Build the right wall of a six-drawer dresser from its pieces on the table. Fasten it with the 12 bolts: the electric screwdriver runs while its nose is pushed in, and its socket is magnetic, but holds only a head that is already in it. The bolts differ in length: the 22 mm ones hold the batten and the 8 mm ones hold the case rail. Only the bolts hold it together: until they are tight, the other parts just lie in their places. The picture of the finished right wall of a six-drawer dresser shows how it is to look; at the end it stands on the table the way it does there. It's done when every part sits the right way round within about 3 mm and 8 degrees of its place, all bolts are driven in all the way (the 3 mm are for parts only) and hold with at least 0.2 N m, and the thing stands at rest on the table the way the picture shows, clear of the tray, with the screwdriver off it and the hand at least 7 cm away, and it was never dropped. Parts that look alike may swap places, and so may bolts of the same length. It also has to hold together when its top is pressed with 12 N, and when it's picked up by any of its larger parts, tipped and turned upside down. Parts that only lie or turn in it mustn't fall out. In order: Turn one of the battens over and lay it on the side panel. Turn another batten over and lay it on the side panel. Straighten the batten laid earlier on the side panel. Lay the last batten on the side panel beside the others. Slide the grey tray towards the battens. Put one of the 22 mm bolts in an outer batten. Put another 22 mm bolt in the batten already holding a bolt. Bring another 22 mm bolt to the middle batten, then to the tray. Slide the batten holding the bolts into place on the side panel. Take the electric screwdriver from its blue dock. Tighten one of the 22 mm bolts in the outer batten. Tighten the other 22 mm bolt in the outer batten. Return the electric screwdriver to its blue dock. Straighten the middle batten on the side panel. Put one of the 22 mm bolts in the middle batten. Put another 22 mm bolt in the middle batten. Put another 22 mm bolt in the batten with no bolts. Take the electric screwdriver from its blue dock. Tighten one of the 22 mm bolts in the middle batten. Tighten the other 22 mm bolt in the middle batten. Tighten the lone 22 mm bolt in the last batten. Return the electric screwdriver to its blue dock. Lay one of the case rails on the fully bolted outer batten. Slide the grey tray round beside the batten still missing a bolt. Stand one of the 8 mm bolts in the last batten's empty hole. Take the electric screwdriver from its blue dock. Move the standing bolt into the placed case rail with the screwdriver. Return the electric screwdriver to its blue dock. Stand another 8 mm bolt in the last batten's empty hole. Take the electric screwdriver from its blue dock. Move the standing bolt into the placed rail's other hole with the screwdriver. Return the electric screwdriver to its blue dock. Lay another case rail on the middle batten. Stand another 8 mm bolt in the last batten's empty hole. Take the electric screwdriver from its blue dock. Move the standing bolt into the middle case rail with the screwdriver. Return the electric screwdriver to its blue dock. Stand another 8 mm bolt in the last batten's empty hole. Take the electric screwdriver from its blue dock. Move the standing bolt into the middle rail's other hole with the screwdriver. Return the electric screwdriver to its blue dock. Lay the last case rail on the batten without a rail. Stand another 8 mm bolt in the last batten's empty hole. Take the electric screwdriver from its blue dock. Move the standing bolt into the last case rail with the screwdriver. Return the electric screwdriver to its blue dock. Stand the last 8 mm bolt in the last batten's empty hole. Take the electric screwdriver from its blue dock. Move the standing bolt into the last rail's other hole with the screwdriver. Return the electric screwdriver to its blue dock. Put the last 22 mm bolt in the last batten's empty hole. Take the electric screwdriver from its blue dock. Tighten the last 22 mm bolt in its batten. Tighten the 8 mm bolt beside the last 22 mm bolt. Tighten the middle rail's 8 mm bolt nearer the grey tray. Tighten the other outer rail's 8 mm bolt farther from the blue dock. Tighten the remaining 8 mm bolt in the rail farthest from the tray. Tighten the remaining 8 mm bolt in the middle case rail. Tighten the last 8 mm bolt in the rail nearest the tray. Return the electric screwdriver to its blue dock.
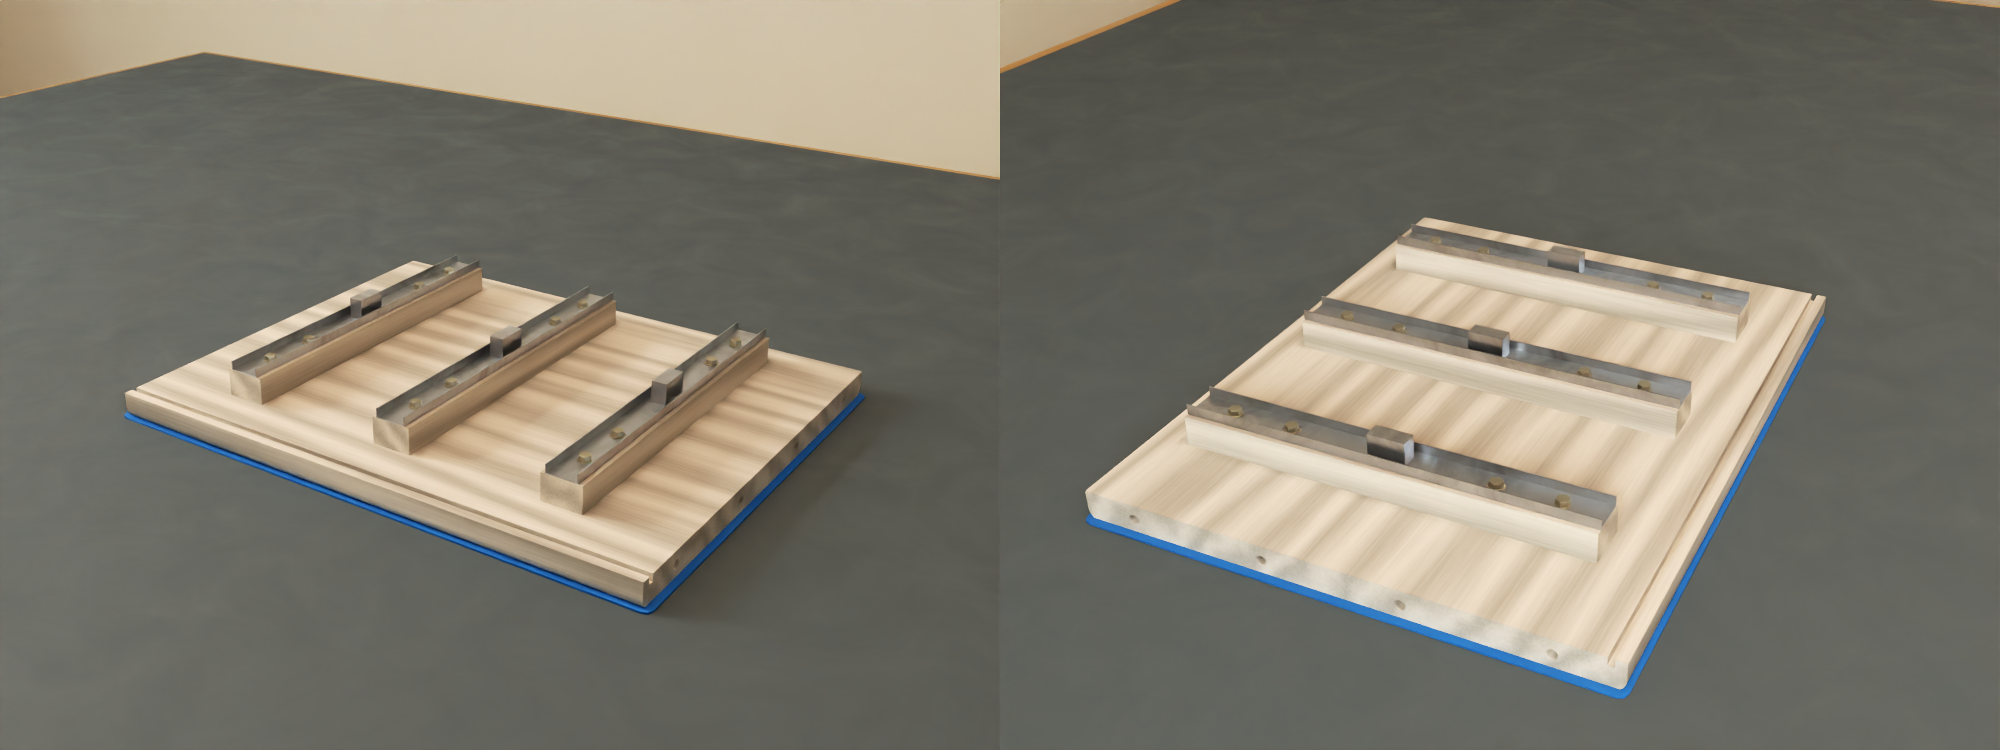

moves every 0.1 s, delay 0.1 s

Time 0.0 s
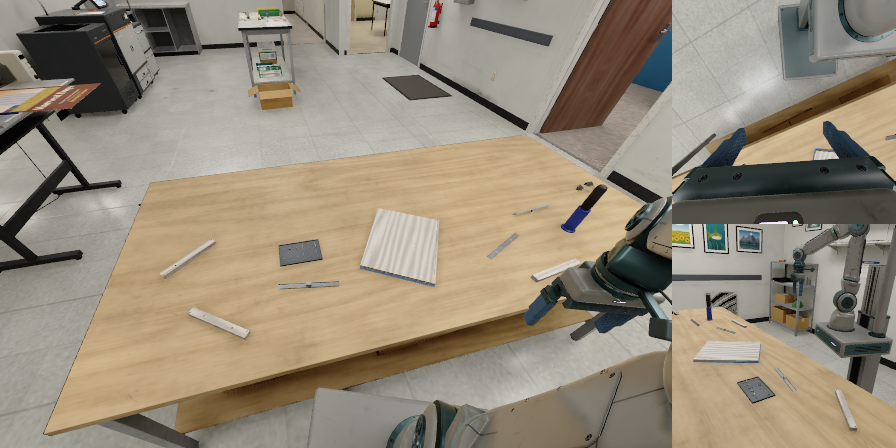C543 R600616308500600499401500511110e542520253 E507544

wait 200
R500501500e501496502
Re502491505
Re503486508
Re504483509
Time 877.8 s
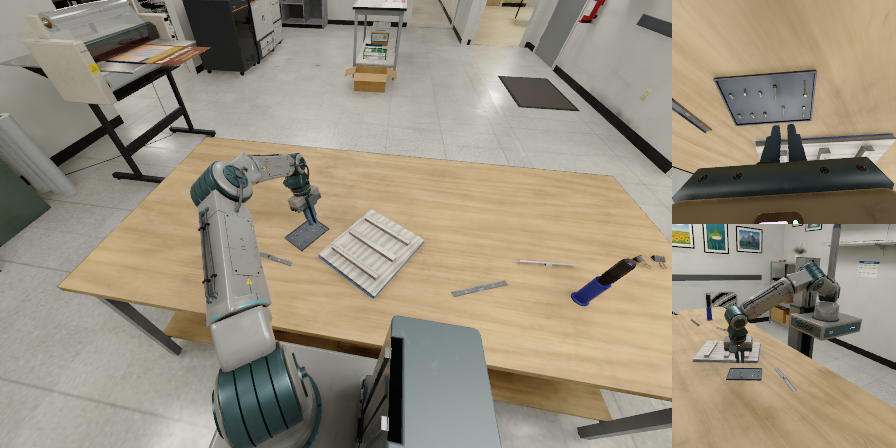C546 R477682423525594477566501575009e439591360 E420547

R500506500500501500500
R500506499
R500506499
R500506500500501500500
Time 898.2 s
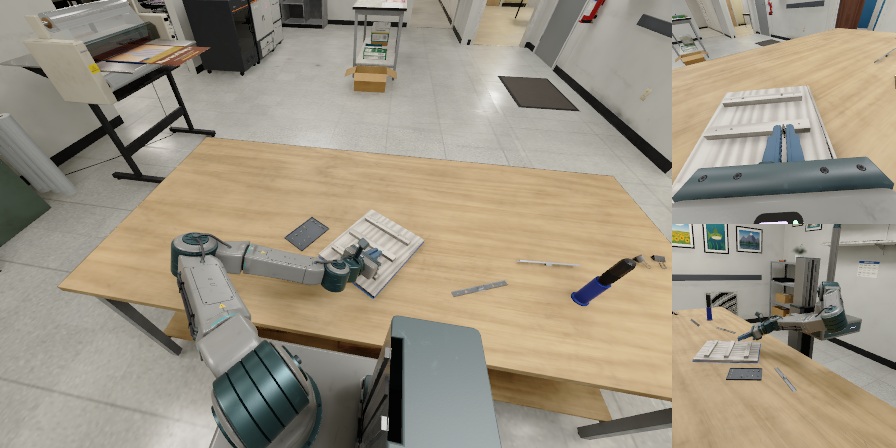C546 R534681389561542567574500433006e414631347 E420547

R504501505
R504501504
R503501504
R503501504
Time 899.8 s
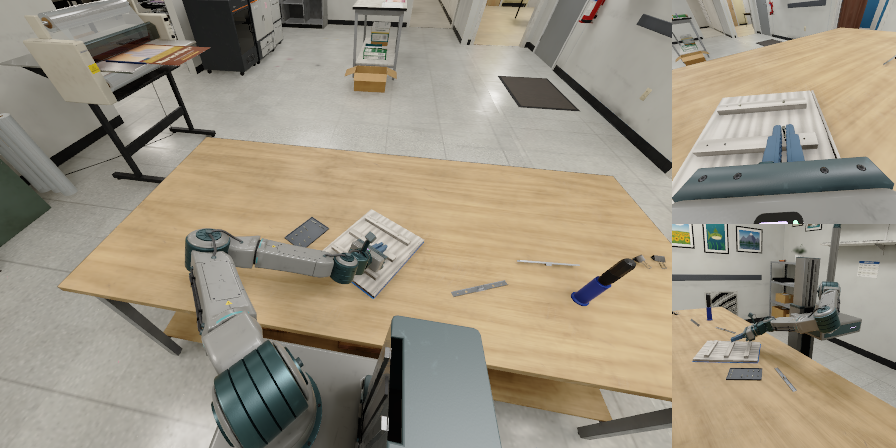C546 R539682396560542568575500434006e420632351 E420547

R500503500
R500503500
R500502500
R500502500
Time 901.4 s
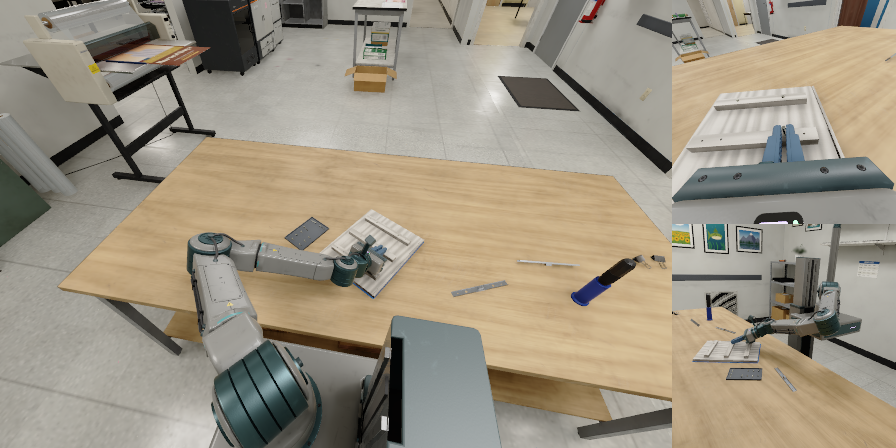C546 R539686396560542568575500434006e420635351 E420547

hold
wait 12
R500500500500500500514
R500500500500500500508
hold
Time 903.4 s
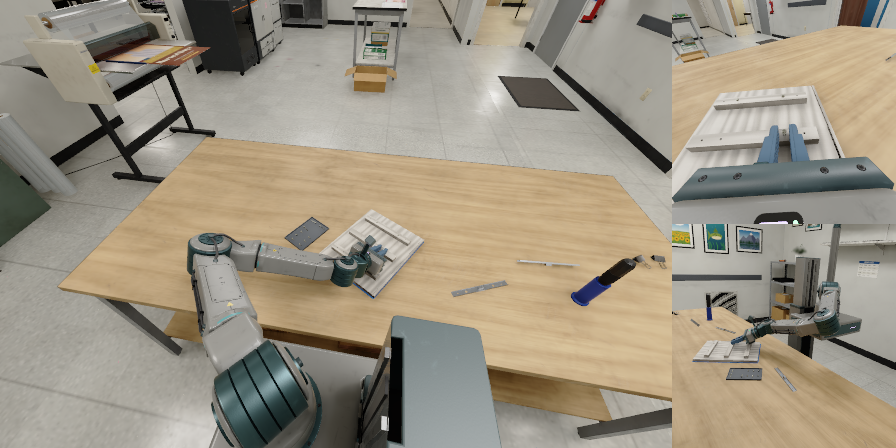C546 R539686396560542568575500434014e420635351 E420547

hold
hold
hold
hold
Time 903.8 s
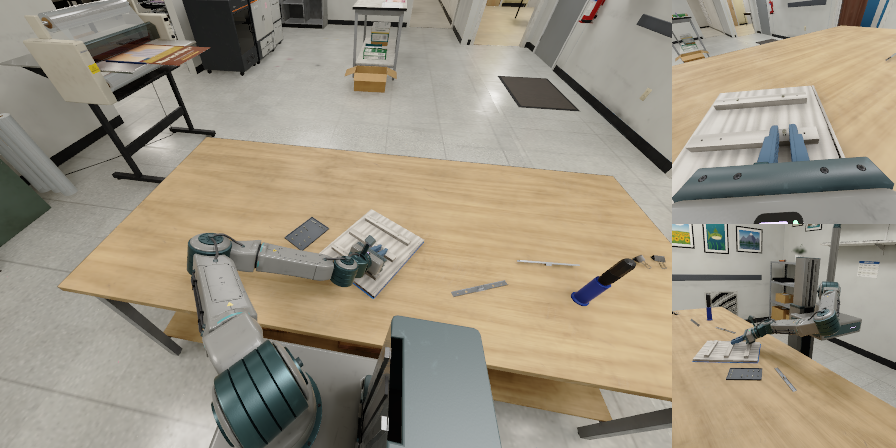C546 R539686396560542568575500434014e420635351 E420547

hold
hold
hold
hold
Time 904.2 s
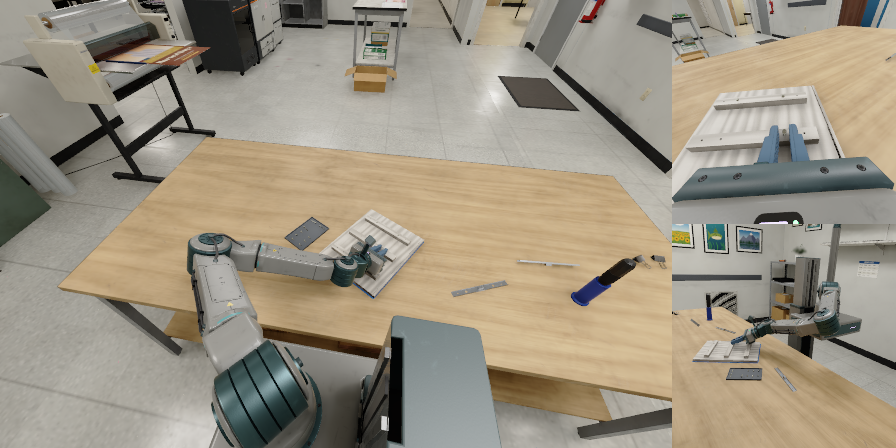C546 R539686396560542568575500434014e420635351 E420547

hold
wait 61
R499499499
R499497498
R498494497
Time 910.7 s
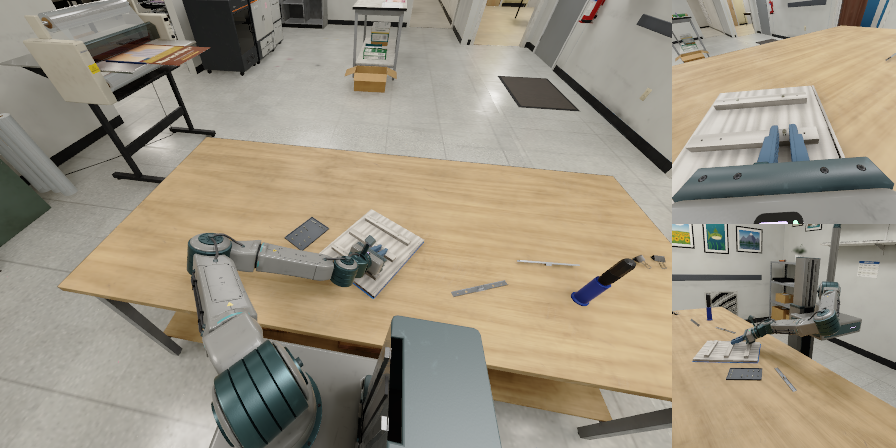C546 R539686396560542568575500434014e420635351 E420547

R497488496e497488501
R495484497501502501500
R493482499503505504500
R491483501505509508500
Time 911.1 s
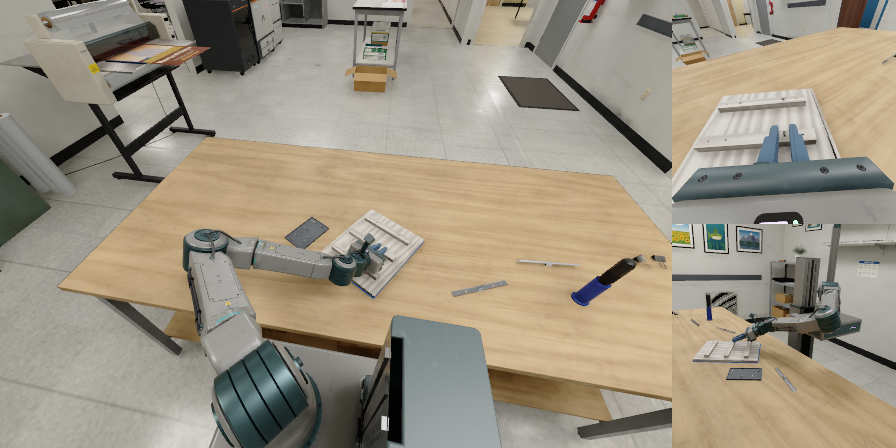C546 R537681395561542567574501432014e417628351 E420547

R487487505508515513500
R483493508512521518500
R479498510515525521500
R479499510517527521508
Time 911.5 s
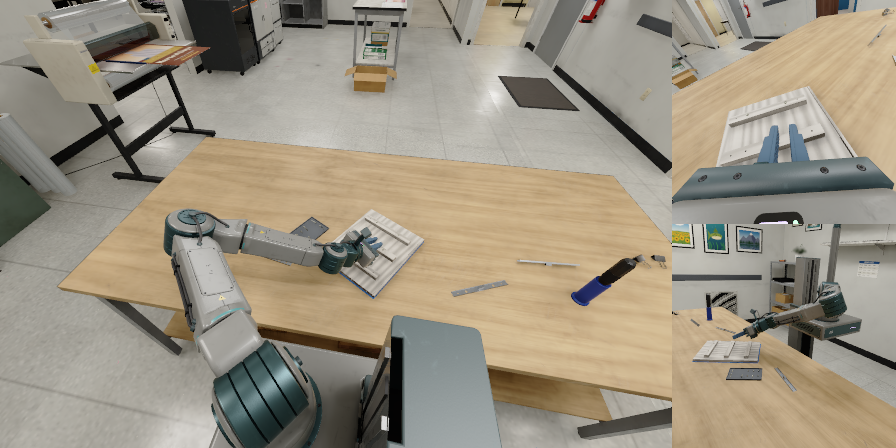C546 R531676397566547558554525419014e415606350 E420547

R478500511518528520500
R477500510518529520500
R478500510519529519500
R479500510520529517500
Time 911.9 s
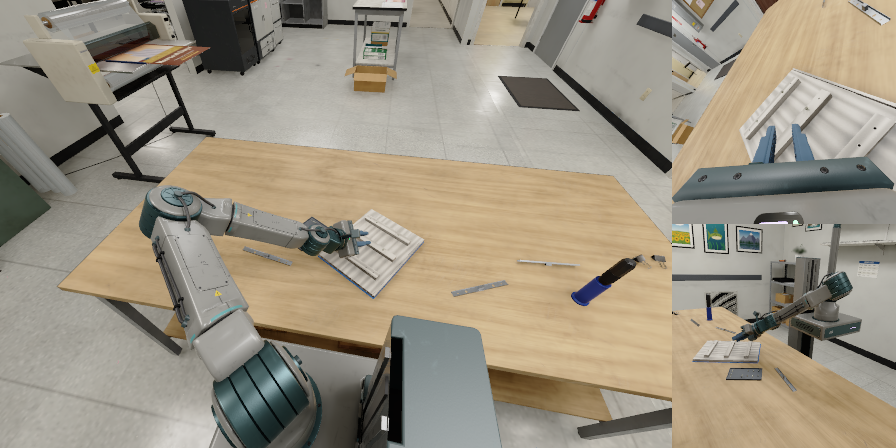C546 R522676401572554543509555417022e414592346 E420547

R479501510520529516500
R478501510520529515500
R478501510521529514500
R478502510521530513500
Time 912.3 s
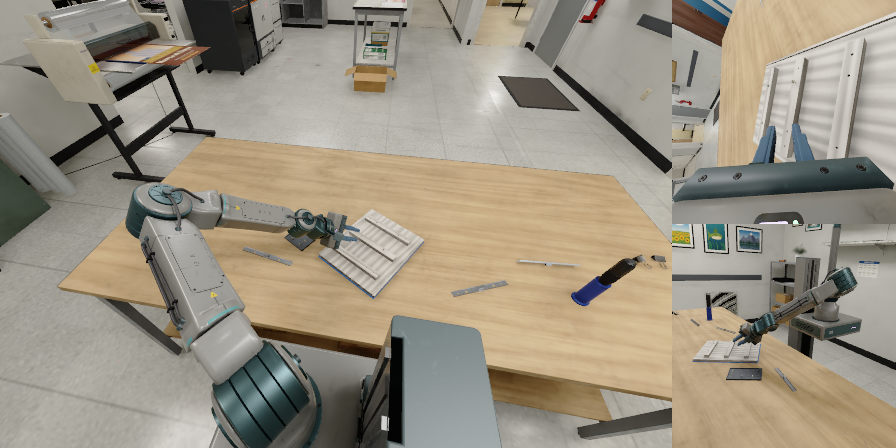C546 R513677405575560529464573442022e410594343 E420547

R478501510522530513500
R478500510522531512500e489524495
R478499511521531511500
R478499511521531510500
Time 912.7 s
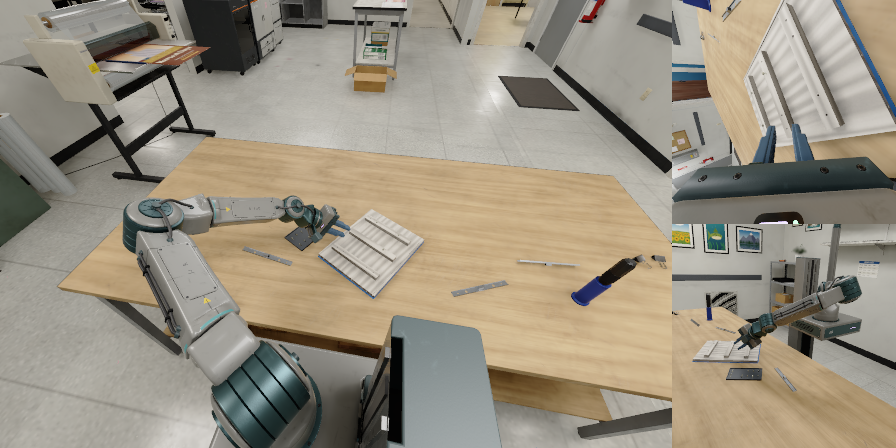C546 R505677409574565518437576481022e406601341 E420547

R479499511521531510500
R480500510521532509500
R480501510520532509500e504516505
R480501510520533508500
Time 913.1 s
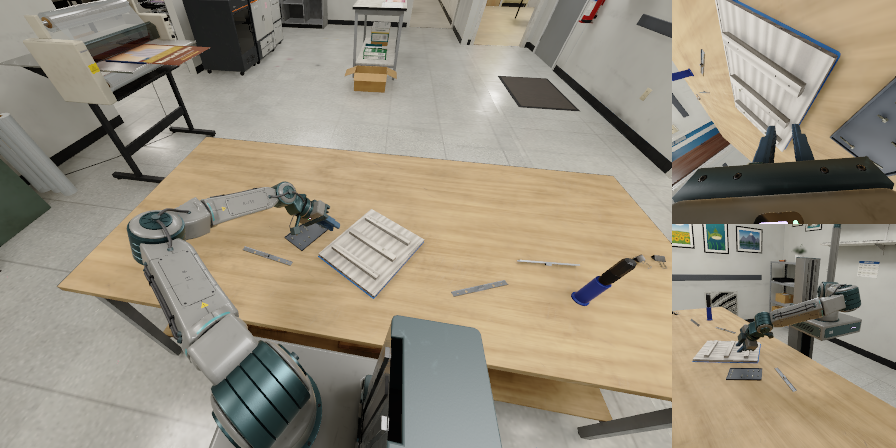C546 R496676414569572504432562539022e406611342 E420547

R480501509520533507500
R481501509519534507500
R480501510518534507500
R480500510517535507500e513504511
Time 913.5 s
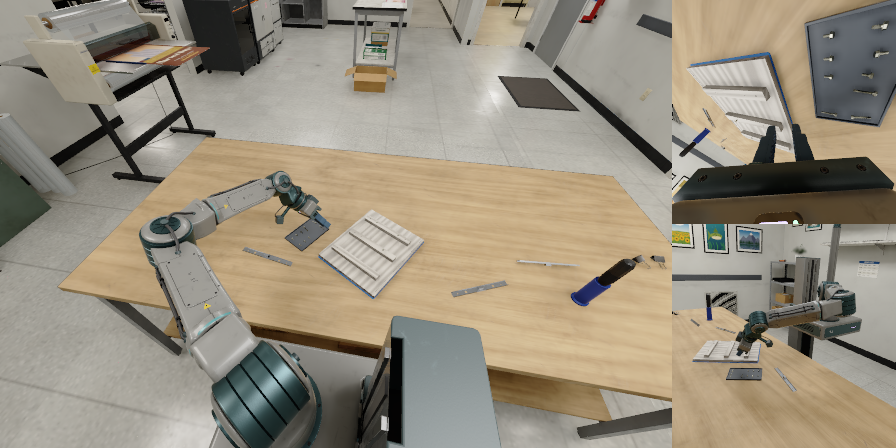C546 R488677417562578495451543576022e408614345 E420547

R480500510517535506500
R480500510516536505500
R480500510514536505500
R481500510513537505500
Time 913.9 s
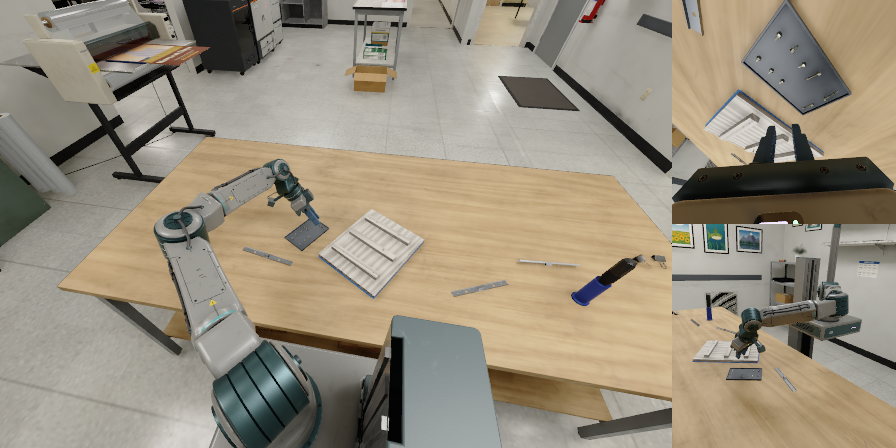C546 R479676422549586485499517598022e416614351 E420547

R480500510512537505500e519499513
R480501509511537505500
R481502509509536504500
R484505508508533504500
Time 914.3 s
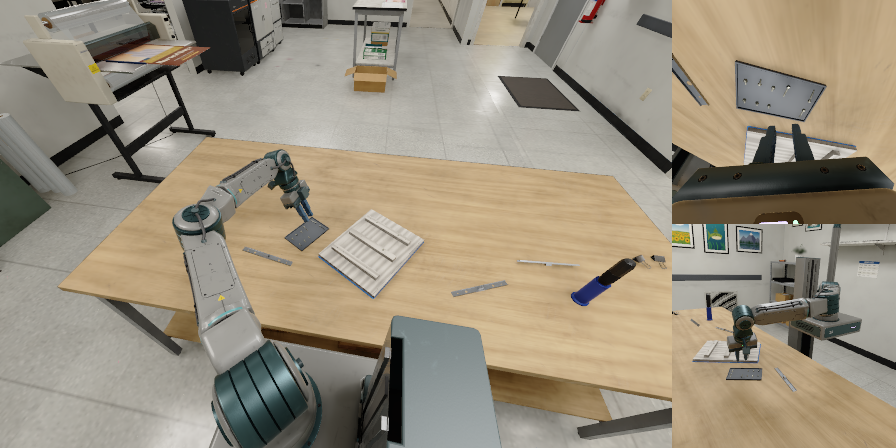C546 R471677425534591478548504588022e424614356 E420547

R488511506506526503500
R492518504504518502500
R496523502501509501500e507514503
R498523501501503501500
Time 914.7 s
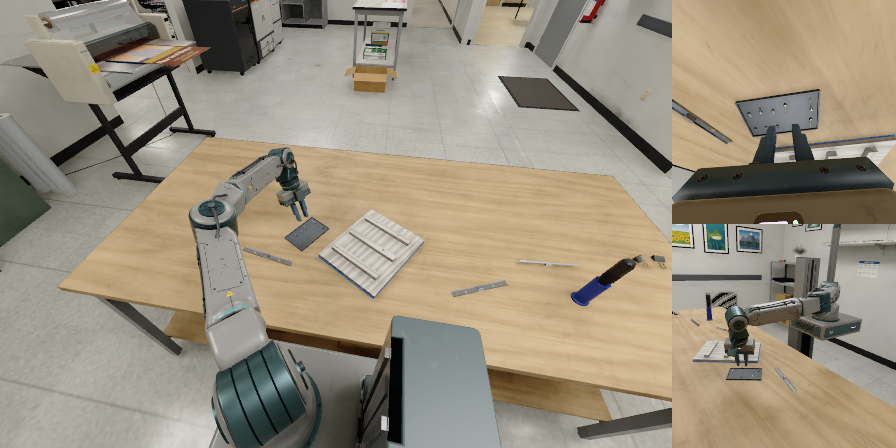C546 R466682427523594475574500567022e429616359 E420547

R499518500
R499510500
R500506499500500500500
hold
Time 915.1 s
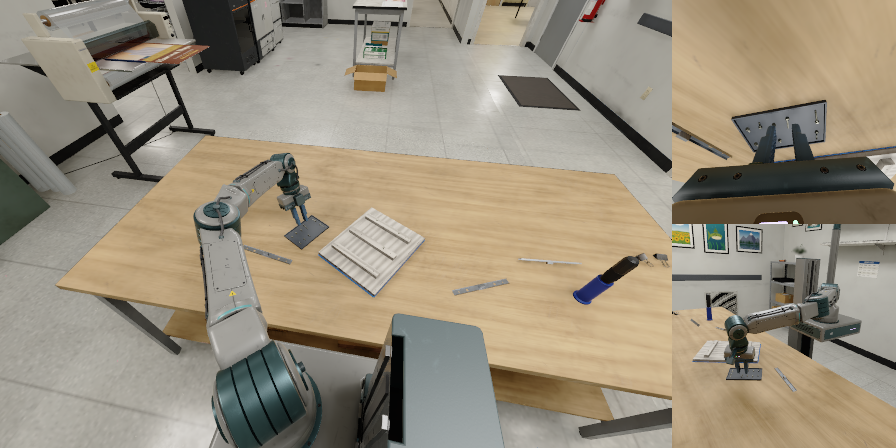C546 R466686427522594475575500566022e429617359 E420547

hold
hold
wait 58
R501500500500500500487
R501502501
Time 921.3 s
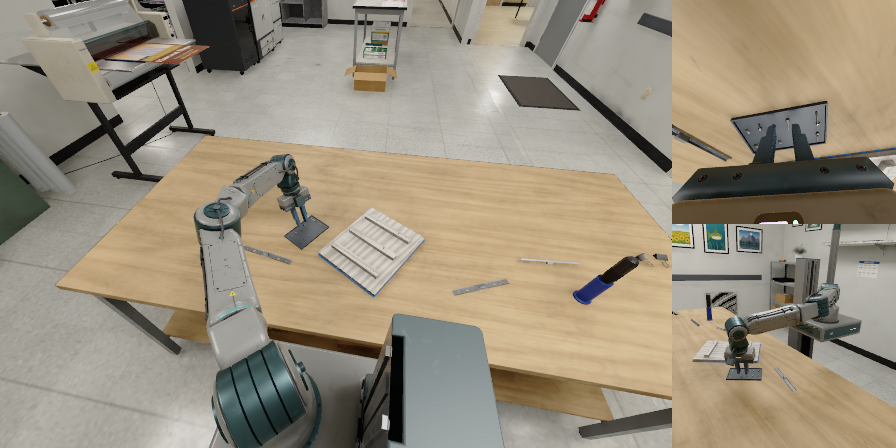C546 R466686427522594475575500566017e429617359 E420547

R502503501
R502504501500501500500
R503504500
R503504500
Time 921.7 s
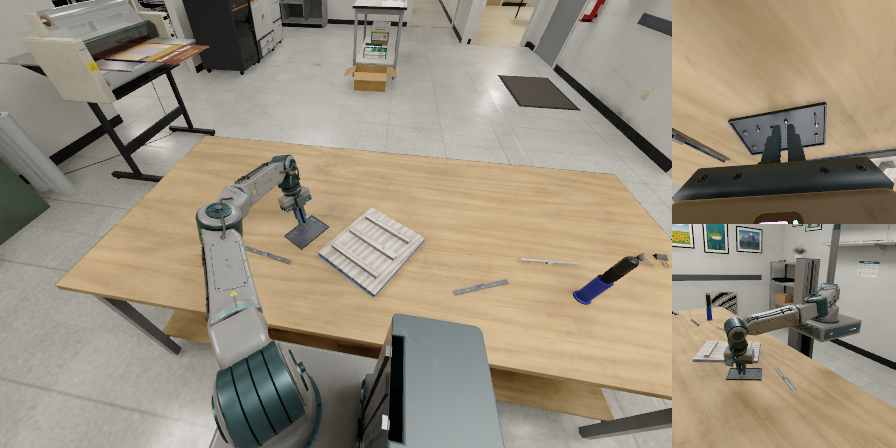C546 R467688428522594475575500566008e430618359 E420547

R502504500
R501504500
R501505500
R501505500
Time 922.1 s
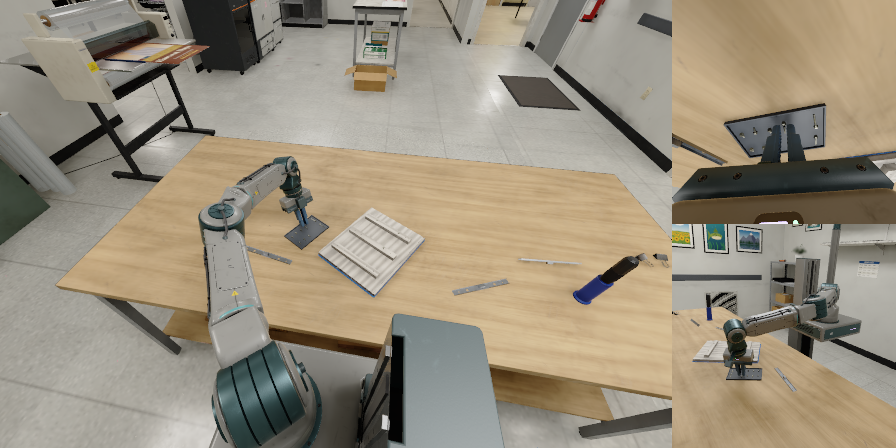C546 R468689428522594474575500566008e431619359 E420547

R500504500
R500503500
R500502500
R500502500
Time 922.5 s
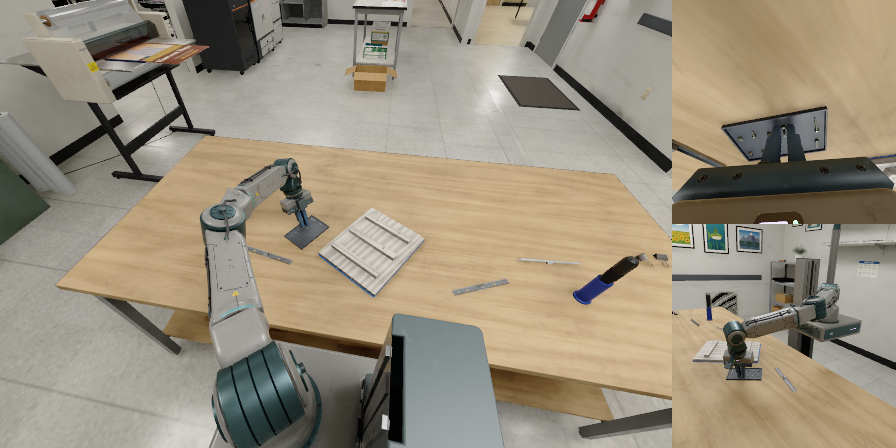C546 R468691428522594474575500566008e431619359 E420547

hold
R500500500
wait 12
R500500500500500500492
hold
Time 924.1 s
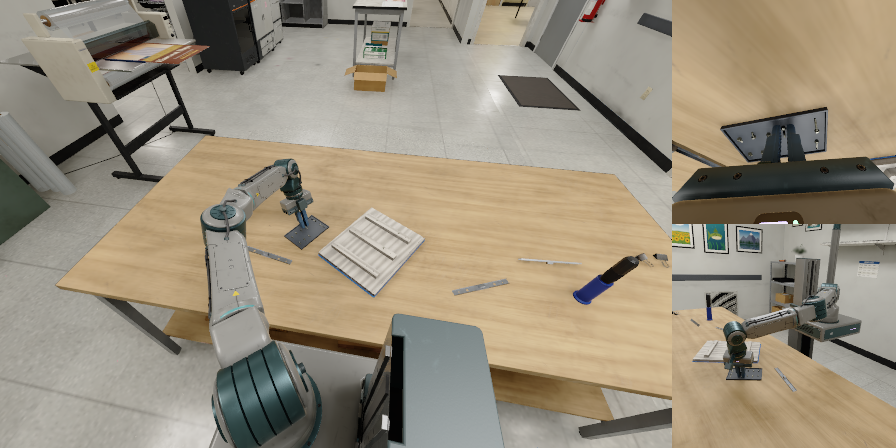C546 R468691428522594474575500566008e431619360 E420547

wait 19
R500499500
R500496500
R500492500
R500486500
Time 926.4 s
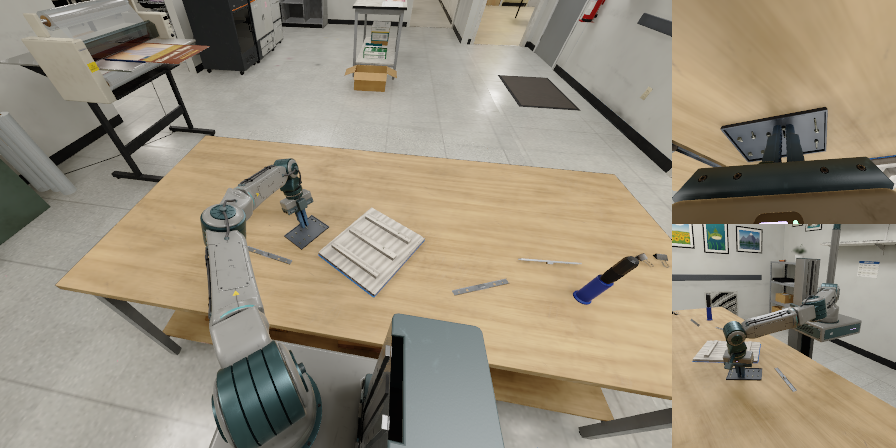C546 R468690428522594474575500566006e431619359 E420547

R502483499502502499500
R505483497505505497500
R511485495510509495500
R518487493516513492500
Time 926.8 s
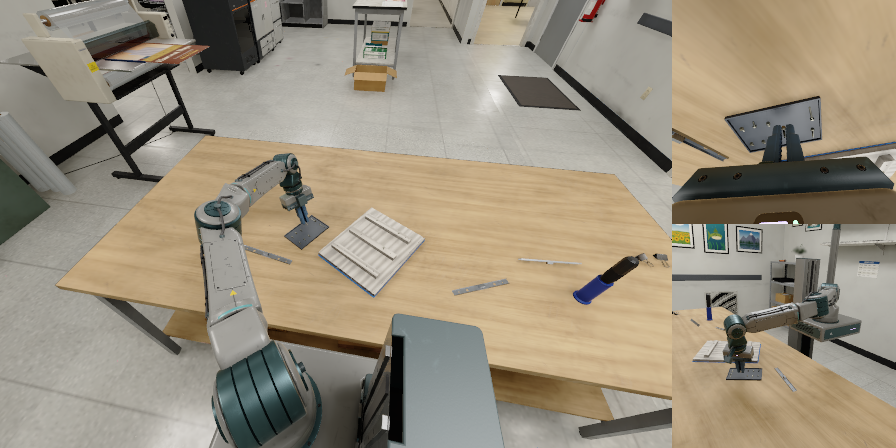C546 R469685427522595477577497563006e428615358 E420547

R523489491521516490500e464498478
R526490490525519489500
R528491489527520490500
R529490487528521491500e468507475
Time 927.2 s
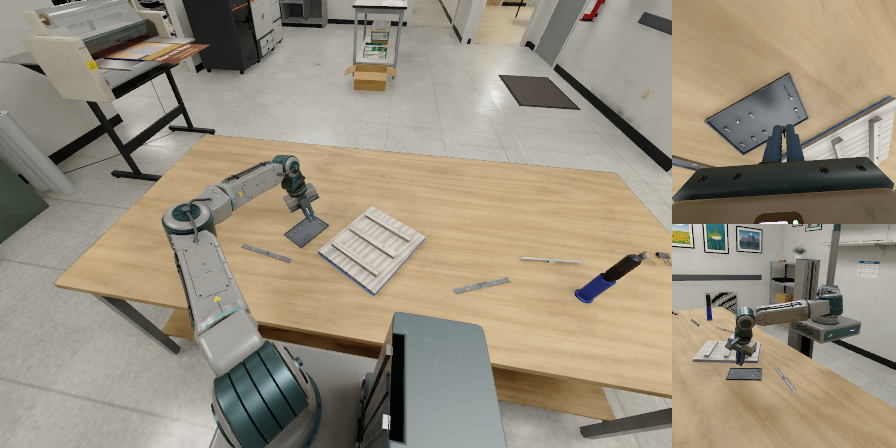C546 R479677424532595501588470536006e412610348 E420547

R529493485529520493500
R528493486530520495500e475512477
R528493486531519496500
R527492485531518498500e482512481
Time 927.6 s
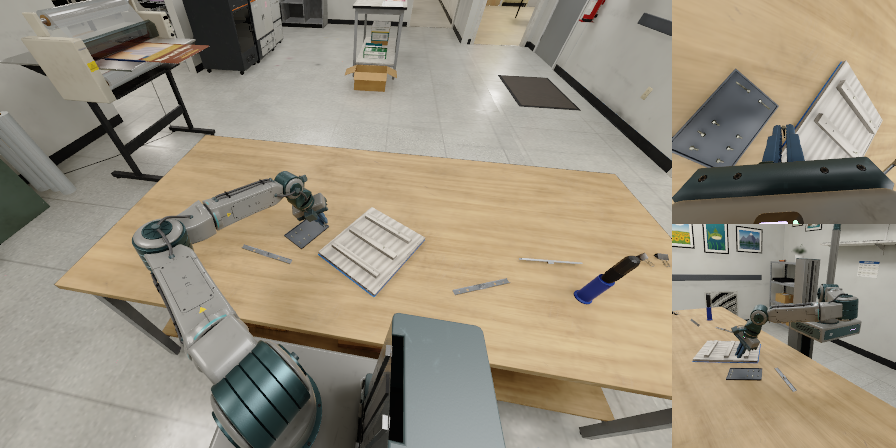C546 R490674418544586527590456495006e402615339 E420547

R527491484532517499500e485513483
R528493482532516501500e489522485
R528492482532515502500e492531485
R528492483532513503500e497543485
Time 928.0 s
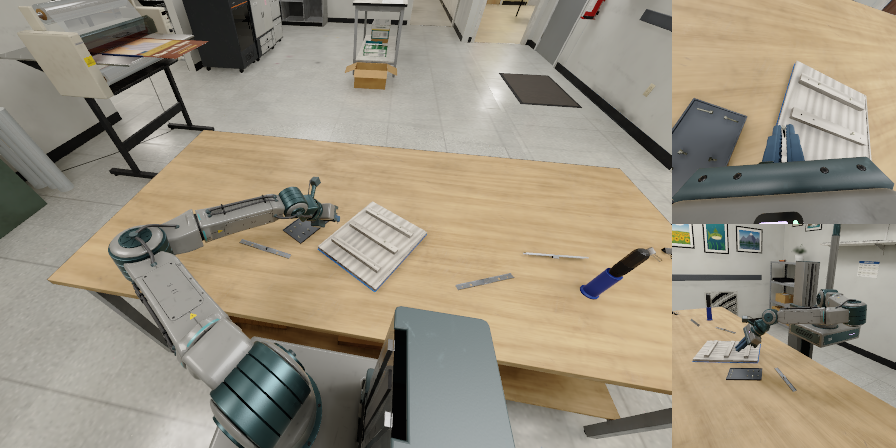C546 R500665413552571548585465460006e398612334 E420547

R526495485531511504500e502550484
R522501487527508504500e507551481
R516507490520506503500e510544478
R510516493512503502500e511535478
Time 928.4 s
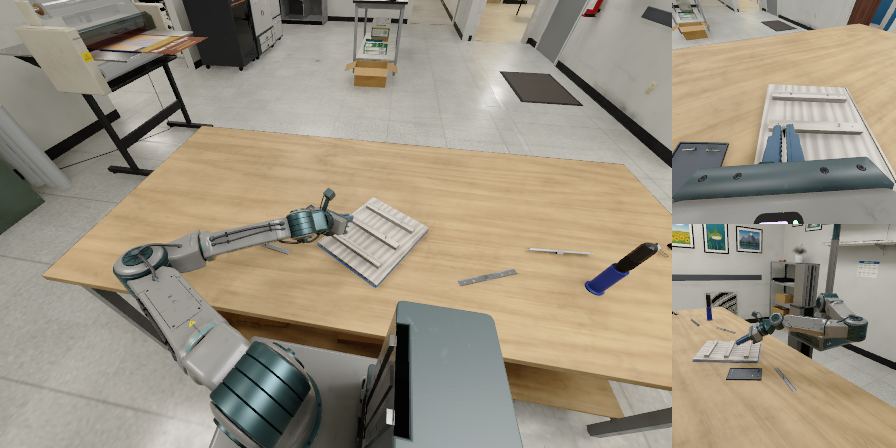C546 R511662406559547566577494436006e397634329 E420547

R505516497507501501500e510522482
R503514499e508512487
R501509500
R499505500
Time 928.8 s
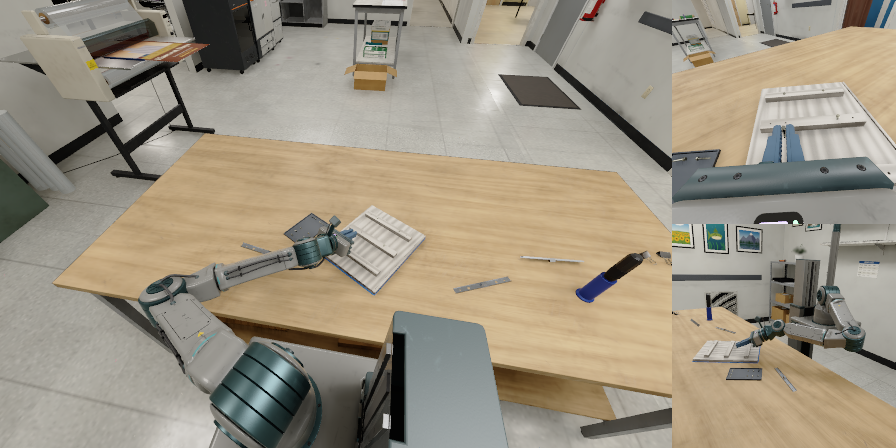C546 R513678404559542569575501434006e400651325 E420547

R499502500
hold
hold
hold
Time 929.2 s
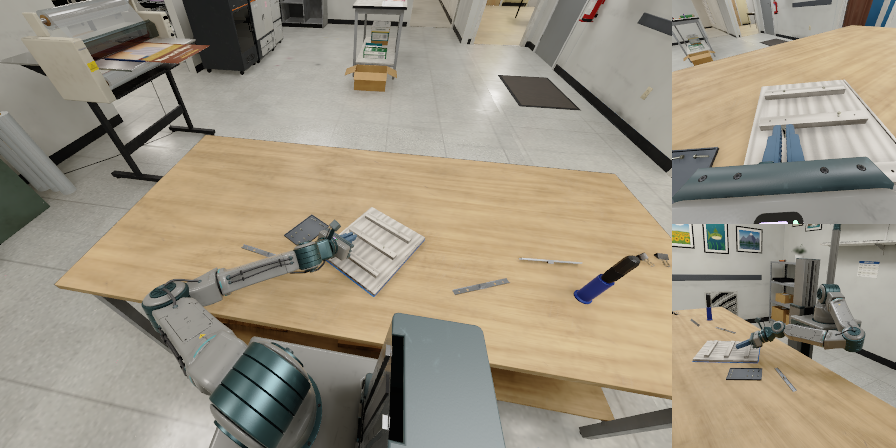C546 R513678404559542569575501434006e400651325 E420547

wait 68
R502500502
R504500504500501500500
R505500505
R504500504
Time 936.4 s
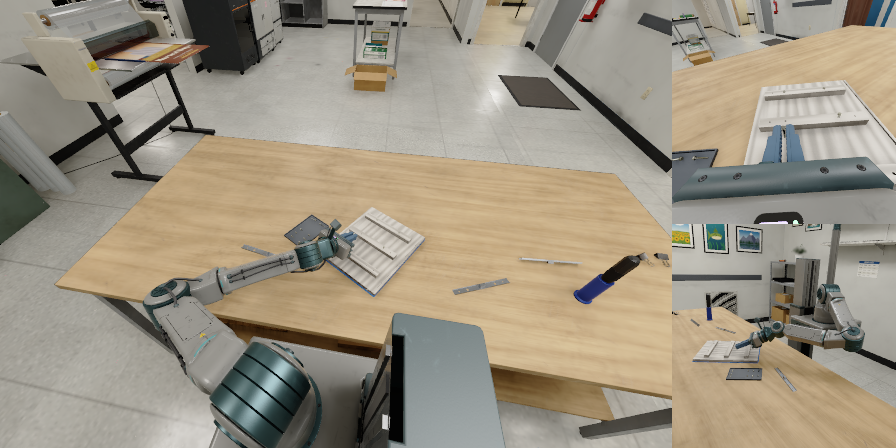C546 R514678405560542568575501434006e400651326 E420547

R504500504
R504500505
R504500505e505502503
R504500504
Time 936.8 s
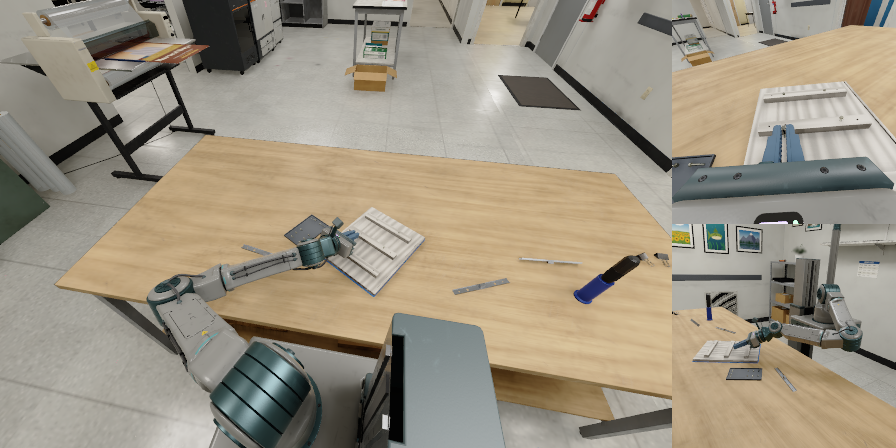C546 R516679407560542568575501434006e402650328 E420547

R504500504
R504500504
R504500504
R504500504
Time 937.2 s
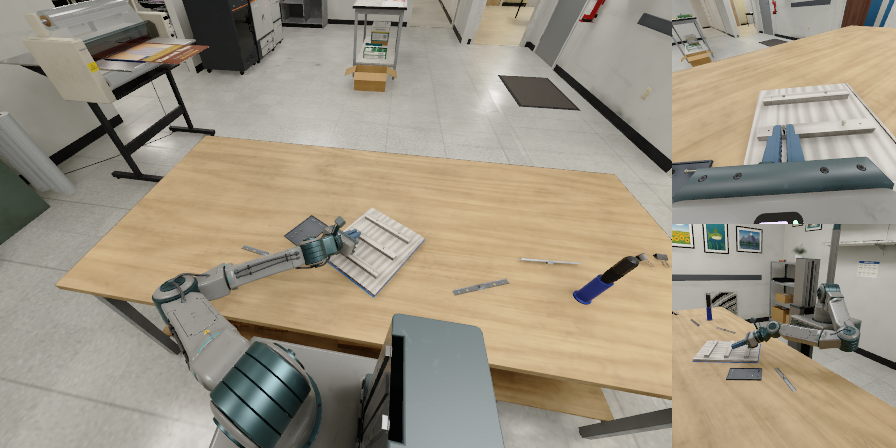C546 R517679409560542568575501434006e404651330 E420547

R505500504
R505499504500501500500
R504499504
R503499504
